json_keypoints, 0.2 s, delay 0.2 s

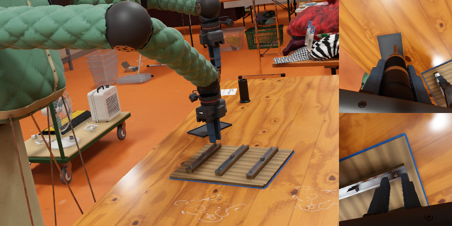R 640 221 51, 0 0 -100, 28 96 0, 20. L 589 473 250, 0 0 -100, 64 -77 0, 35. Camera 1191 -1274 635, -41 87 -29, 91 38 -15
{"right": {"points": [639.6, 221.3, 170.9, 634.4, 201.9, 50.9, 645.8, 240.5, 50.9]}, "left": {"points": [589.1, 472.3, 369.6, 606.6, 451.6, 249.5, 571.7, 493.8, 249.6]}}

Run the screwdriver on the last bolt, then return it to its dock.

{"right": {"points": [639.6, 221.0, 170.9, 634.4, 201.8, 50.9, 645.8, 240.4, 51.0]}, "left": {"points": [588.7, 472.1, 370.7, 603.5, 455.2, 250.7, 574.7, 489.9, 250.7]}}
